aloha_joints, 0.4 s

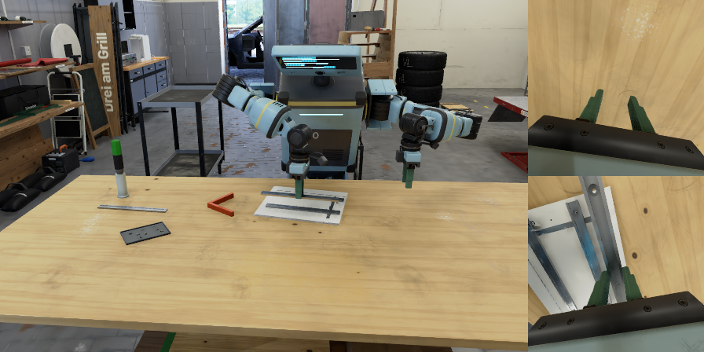R joints 145 18 -123 101 -70 62 -8, 495 -78 97, 0 1 -100, 98 -19 0, 24. L joints 105 64 -69 123 88 -99 -33, 431 299 124, 0 0 -100, 100 0 0, 44. Torso joints 349. Base. Camera 1878 -57 681, -93 -10 -35, -10 100 -2
[1.833, 1.116, -1.203, 2.138, 1.531, -1.731, -0.570, 0.40, 2.530, 0.319, -2.148, 1.762, -1.225, 1.087, -0.141, 0.22, 0.349, 0.000, 0.000, 0.000]

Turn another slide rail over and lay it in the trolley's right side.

[1.833, 1.116, -1.203, 2.139, 1.531, -1.731, -0.569, 0.40, 2.434, 0.292, -2.195, 1.740, -1.315, 1.011, -0.105, 0.09, 0.349, 0.000, 0.000, 0.000]
